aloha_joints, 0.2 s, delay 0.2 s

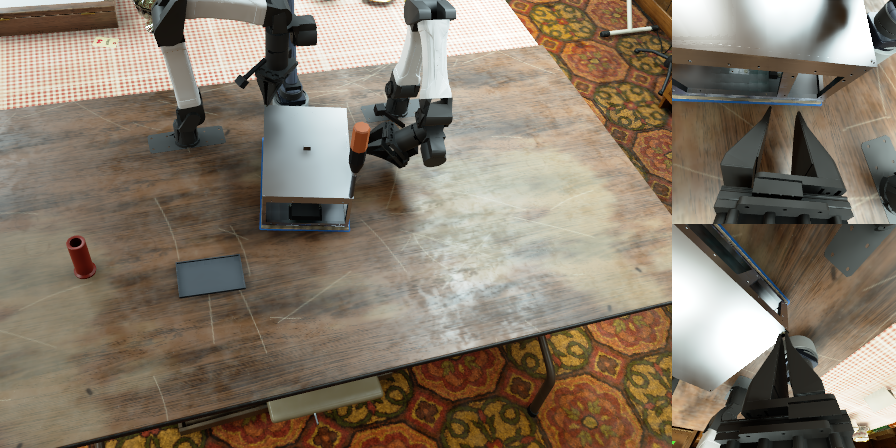R joints 87 -8 108 79 90 -48, 103 -92 897, 0 1 -100, -71 -70 -1, 5. L joints 7 7 130 59 45 67, 241 128 833, -28 -68 -68, -92 38 0, 32. Camera 1401 -410 2071, -58 25 -78, 29 95 9
[0.118, 0.125, 2.276, 1.025, 0.784, 1.177, 0.43, 1.518, -0.136, 1.885, 1.379, 1.567, -0.832, 0.06]

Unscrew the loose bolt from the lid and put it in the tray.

[0.118, 0.125, 2.276, 1.025, 0.784, 1.177, 0.43, 1.571, -0.222, 1.951, 1.413, 1.564, -1.413, 0.03]
